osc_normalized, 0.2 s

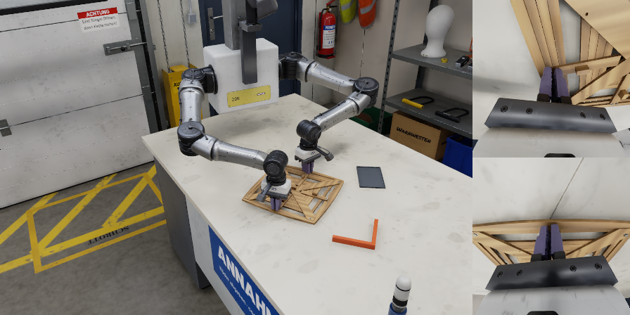R 618 -108 29, 0 0 -100, -69 -73 0, 5. L 453 105 28, 0 0 -100, 24 -97 0, 5. Base. Camera 1651 -568 896, -82 26 -51, 33 94 -6

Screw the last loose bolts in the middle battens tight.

[0.000, -0.001, -0.003, 0.003, 0.002, -0.696, 0.87, -0.001, -0.001, 0.004, 0.004, 0.013, -0.648, 0.87, 0.000, 0.000, 0.000]
